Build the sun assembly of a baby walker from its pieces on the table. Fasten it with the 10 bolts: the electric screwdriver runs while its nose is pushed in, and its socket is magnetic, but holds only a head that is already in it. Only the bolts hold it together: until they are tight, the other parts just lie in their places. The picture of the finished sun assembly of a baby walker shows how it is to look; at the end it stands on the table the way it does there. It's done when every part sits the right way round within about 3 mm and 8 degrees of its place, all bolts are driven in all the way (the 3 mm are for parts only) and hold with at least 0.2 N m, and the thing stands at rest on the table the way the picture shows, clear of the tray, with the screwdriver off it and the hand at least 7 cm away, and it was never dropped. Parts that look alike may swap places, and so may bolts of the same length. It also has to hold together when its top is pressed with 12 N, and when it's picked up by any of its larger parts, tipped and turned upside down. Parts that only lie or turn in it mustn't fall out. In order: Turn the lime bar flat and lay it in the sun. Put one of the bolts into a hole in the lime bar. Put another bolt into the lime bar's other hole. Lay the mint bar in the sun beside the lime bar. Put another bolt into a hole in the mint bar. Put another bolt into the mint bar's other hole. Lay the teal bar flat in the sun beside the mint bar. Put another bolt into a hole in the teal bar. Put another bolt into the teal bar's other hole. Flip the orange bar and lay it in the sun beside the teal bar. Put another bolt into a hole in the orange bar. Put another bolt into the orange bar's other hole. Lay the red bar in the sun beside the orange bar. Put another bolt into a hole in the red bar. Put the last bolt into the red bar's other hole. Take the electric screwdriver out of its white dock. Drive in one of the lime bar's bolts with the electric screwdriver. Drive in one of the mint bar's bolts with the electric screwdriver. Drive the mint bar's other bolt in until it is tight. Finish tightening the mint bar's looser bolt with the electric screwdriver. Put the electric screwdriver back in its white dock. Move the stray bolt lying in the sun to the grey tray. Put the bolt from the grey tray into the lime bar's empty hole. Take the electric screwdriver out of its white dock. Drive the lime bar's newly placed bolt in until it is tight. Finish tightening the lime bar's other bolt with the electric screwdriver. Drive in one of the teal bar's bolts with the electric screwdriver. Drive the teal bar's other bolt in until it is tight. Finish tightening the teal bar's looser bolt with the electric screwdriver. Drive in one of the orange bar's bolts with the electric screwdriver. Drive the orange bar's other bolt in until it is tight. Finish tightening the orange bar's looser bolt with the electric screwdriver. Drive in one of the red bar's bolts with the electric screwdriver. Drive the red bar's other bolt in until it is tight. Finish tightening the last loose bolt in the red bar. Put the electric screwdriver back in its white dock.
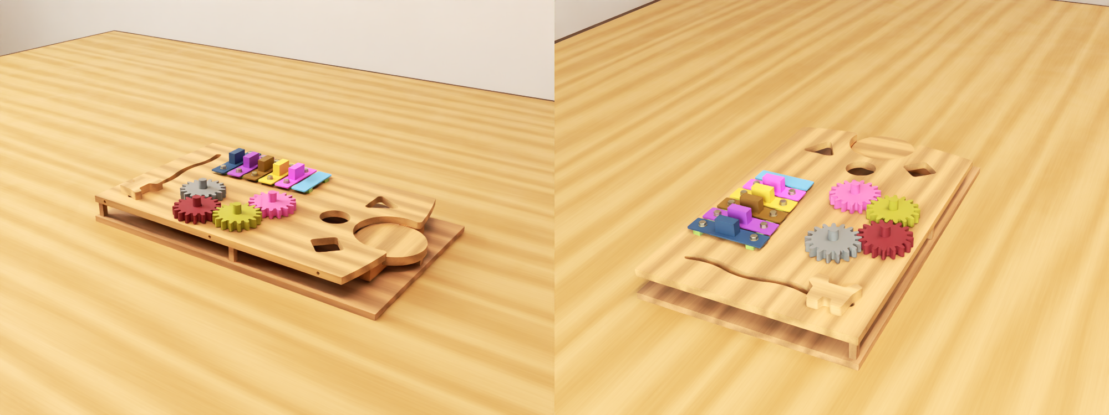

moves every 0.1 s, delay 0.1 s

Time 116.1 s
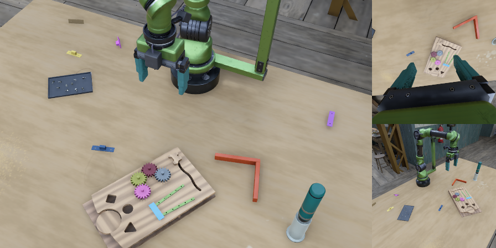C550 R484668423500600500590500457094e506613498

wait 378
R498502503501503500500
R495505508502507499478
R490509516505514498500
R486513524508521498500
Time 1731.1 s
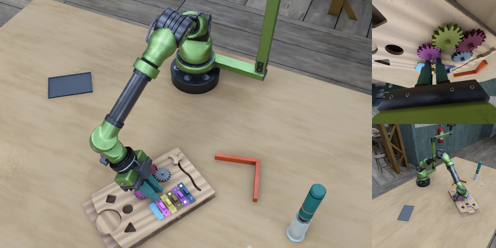C550 R479735385551584481534500594015e492644446

hold
hold
hold
hold
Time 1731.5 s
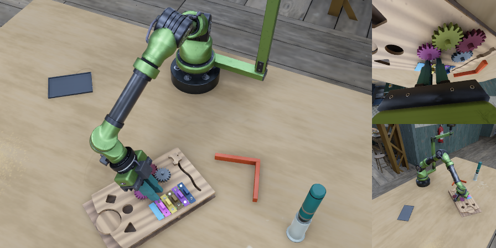C550 R479735385551584481534500594015e492644446

hold
hold
hold
hold
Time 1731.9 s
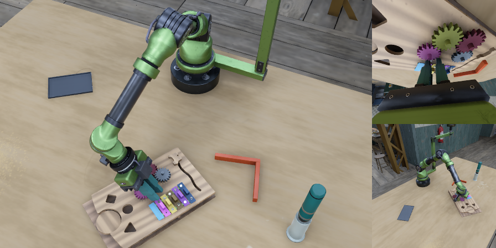C550 R479735385551584481534500594015e492644446

hold
hold
hold
hold
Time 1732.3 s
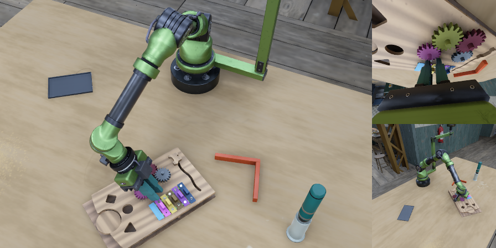C550 R479735385551584481534500594015e492644446

hold
hold
hold
hold
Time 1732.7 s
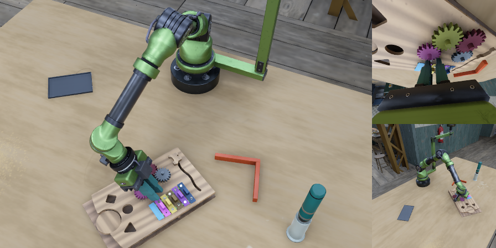C550 R479735385551584481534500594015e492644446

hold
hold
hold
hold
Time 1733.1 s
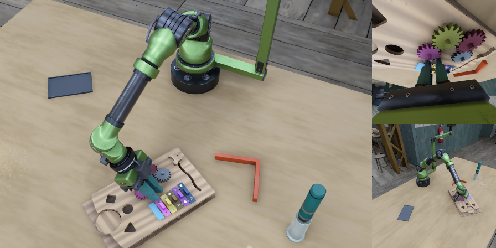C550 R479735385551584481534500594015e492644446

hold
hold
hold
hold
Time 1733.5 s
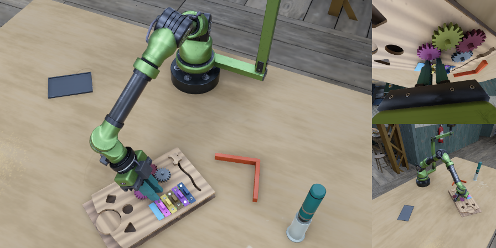C550 R479735385551584481534500594015e492644446

hold
hold
hold
hold
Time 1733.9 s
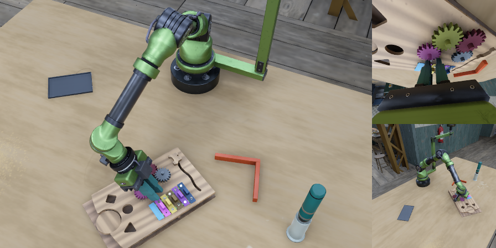C550 R479735385551584481534500594015e492644446

hold
hold
hold
hold
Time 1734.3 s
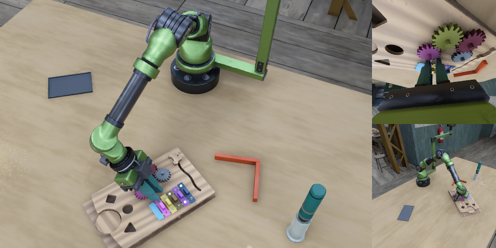C550 R479735385551584481534500594015e492644446

hold
hold
hold
hold
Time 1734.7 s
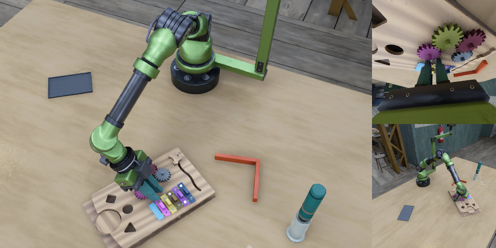C550 R479735385551584481534500594015e492644446

hold
hold
hold
hold
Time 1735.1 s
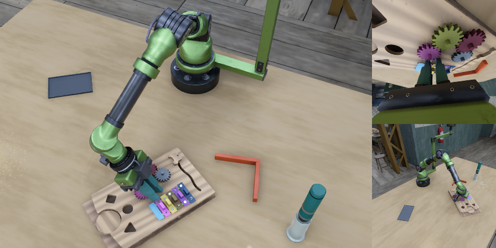C550 R479735385551584481534500594015e492644446

hold
hold
hold
hold
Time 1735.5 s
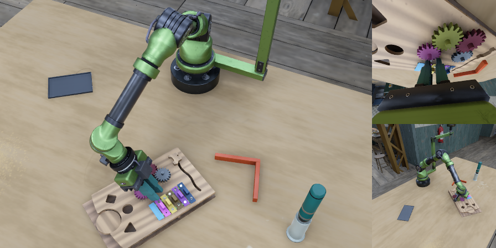C550 R479735385551584481534500594015e492644446

R500501500500500500485
hold
hold
hold
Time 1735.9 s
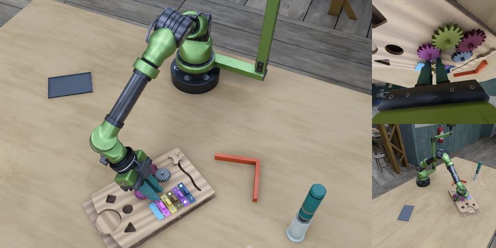C550 R479735385551584481534500594015e492644446

hold
hold
hold
hold
